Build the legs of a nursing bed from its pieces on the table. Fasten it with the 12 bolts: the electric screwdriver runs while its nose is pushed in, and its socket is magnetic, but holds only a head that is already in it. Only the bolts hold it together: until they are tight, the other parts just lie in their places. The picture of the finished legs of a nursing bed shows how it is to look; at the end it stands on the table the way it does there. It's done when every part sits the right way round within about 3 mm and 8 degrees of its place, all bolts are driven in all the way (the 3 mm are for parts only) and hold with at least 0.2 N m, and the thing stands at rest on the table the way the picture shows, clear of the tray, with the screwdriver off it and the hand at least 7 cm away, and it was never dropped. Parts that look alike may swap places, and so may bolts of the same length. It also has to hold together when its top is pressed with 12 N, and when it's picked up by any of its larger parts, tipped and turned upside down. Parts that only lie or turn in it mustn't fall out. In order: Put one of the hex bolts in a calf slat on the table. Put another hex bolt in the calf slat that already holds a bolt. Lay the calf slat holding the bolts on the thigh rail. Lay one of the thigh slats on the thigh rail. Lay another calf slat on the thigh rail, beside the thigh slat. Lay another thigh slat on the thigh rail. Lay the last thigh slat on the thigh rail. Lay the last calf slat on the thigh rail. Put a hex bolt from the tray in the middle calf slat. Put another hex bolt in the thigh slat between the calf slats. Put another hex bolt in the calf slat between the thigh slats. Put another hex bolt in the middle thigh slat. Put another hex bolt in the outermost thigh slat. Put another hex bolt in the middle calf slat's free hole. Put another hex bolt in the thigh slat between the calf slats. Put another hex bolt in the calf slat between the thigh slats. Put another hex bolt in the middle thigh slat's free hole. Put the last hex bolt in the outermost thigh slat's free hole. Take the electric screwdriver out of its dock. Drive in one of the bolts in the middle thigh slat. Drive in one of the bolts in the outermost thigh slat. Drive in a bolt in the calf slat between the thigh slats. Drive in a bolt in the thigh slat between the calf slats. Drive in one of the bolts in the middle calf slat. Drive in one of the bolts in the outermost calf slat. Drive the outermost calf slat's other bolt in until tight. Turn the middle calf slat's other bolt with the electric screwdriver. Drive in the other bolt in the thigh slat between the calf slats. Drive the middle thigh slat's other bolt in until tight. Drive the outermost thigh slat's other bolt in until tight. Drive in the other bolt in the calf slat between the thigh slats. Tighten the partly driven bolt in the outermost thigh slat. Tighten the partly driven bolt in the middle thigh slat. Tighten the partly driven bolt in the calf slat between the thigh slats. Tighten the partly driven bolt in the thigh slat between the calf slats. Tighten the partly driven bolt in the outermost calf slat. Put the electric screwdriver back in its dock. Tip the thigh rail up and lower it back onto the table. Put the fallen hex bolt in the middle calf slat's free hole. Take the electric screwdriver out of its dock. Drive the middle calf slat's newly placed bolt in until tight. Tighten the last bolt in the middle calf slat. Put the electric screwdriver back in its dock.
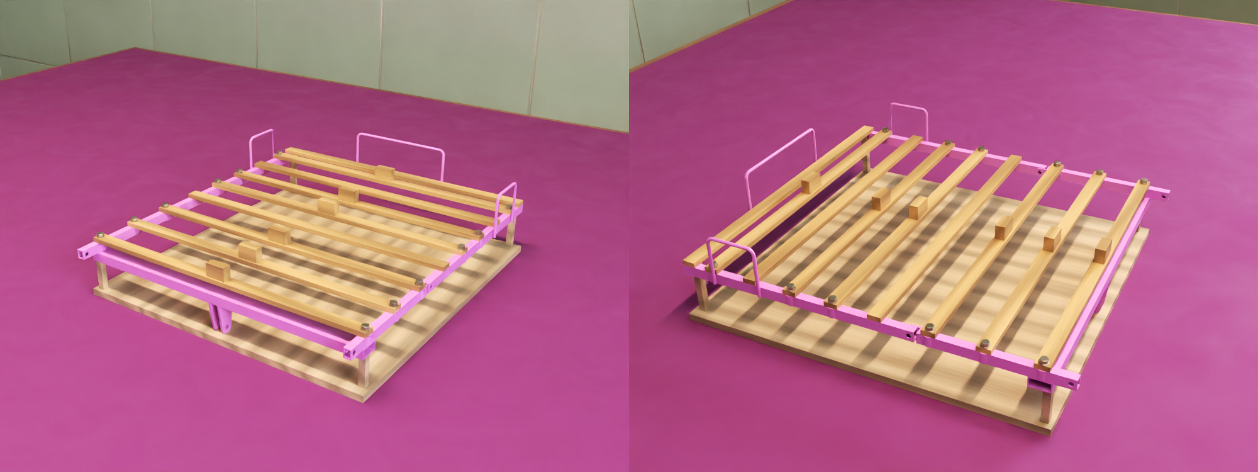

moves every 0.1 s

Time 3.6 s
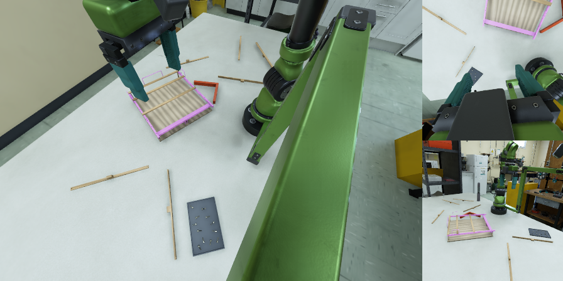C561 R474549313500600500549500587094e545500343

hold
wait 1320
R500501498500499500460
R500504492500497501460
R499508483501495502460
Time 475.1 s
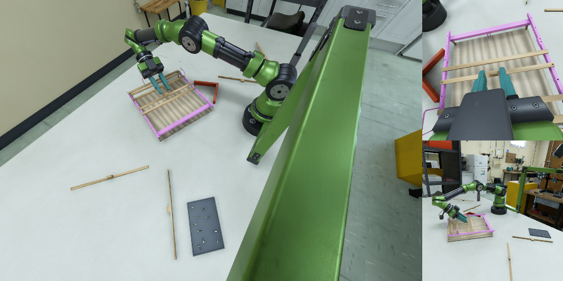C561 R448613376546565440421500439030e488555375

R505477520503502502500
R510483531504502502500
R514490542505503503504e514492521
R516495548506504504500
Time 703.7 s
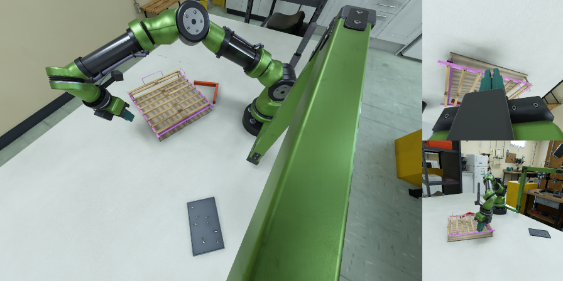C561 R422609338507595529405498532006e489540351

R496507544512508497500
R498511532508506497500
R499513520505503498500
R500512509
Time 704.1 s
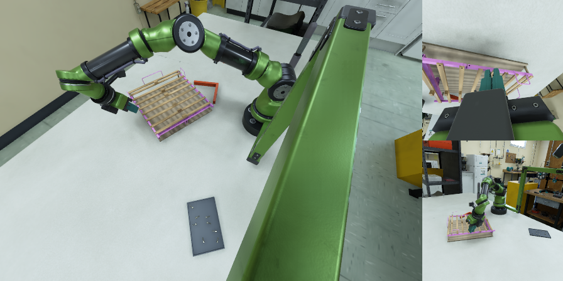C561 R421614351513591538408497539006e487545351

R500507503501501500500
R500503500
hold
R500501500
hold
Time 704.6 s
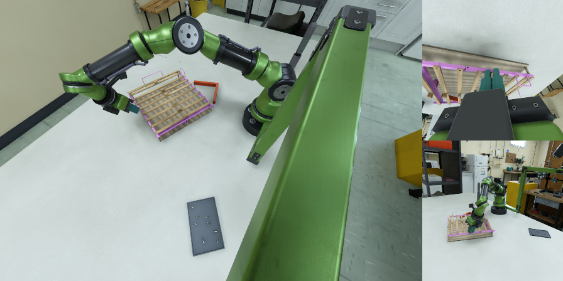C561 R421615351513591538408497539006e486546351

hold
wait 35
R500500501
R500500502
R500501503500499500500
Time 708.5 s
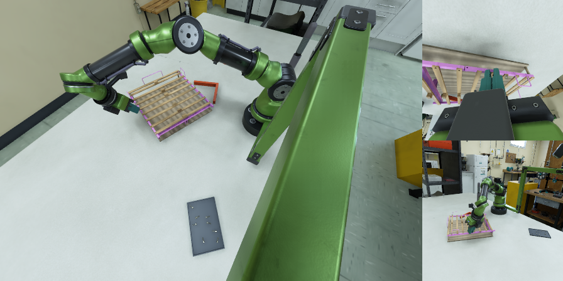C561 R421615351514591538408497539006e486546351

R501502504
R501502504
R501502503
R501503501
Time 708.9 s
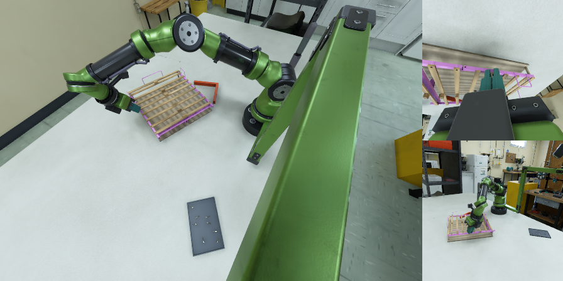C561 R422616353513591538408497539006e487545353

Re500501504
R500502500
R500502500
hold
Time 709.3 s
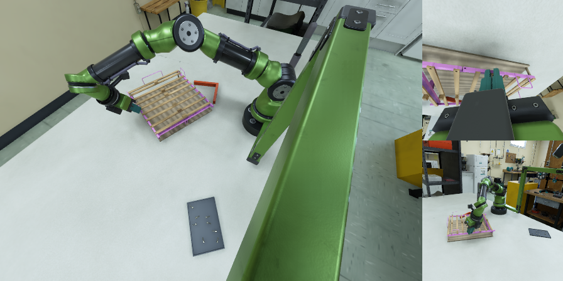C561 R422617353513591538408497539006e486546354

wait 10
R500500500500500500505
hold
hold
hold
hold
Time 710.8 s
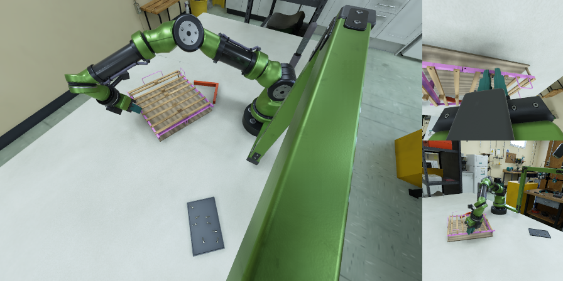C561 R422617353513591538408497539011e486546354

hold
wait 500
R500499499
R500495497500499501500
R501491491498496501503
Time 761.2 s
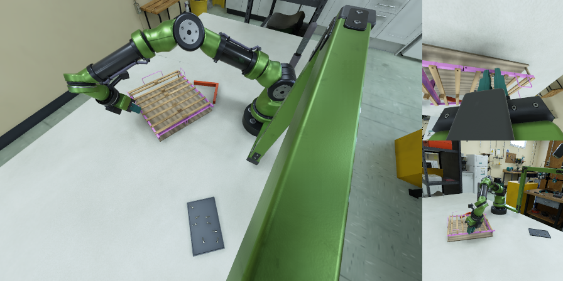C561 R422616352512592538407496537011e487545353

R503489478495492502500
R505489465492488502500
R507491454489484502495
R510493447487482502500
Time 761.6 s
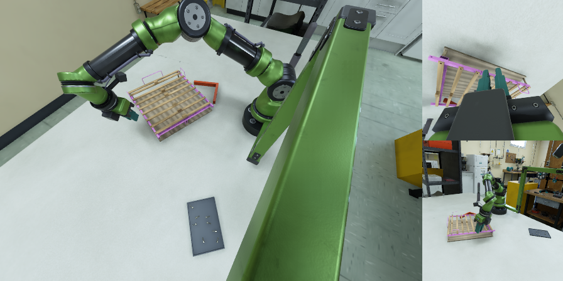C561 R424612336503596528402497519014e490539354

R513495444486481502500e507490506
R515496444486480501500
R518498446486480499500
R521500447486480498500
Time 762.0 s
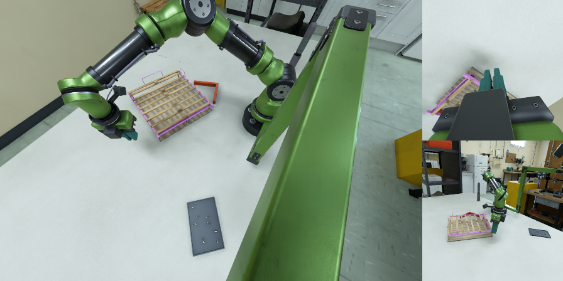C561 R430610315497599510400498494008e492535355

R524501448486480498500
R526501449486480497500
R530500450486480495500e495509503
R533500451486479494500
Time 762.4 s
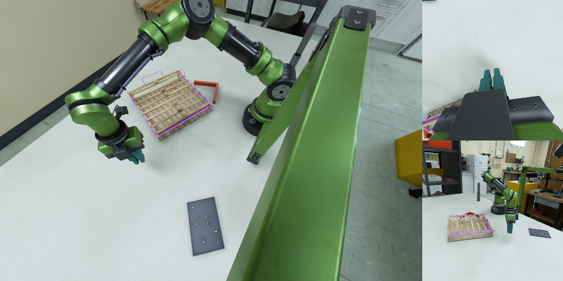C561 R443611291504599488408499461008e491537355

R534502453486479493500
R536504455487479492500
R539504457488479491500
R542503458489479490500e489521488
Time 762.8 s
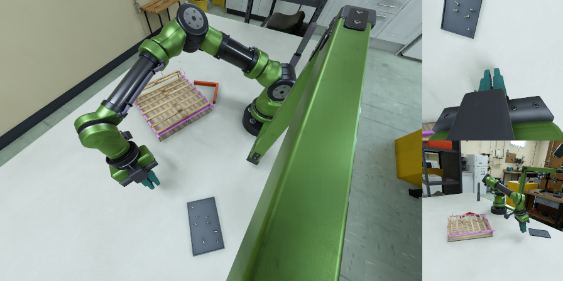C561 R459612272522594474424499435008e488543353

R544504461490480490500
R546505464490479489500
R548506468491479488500
R548507471492479487500
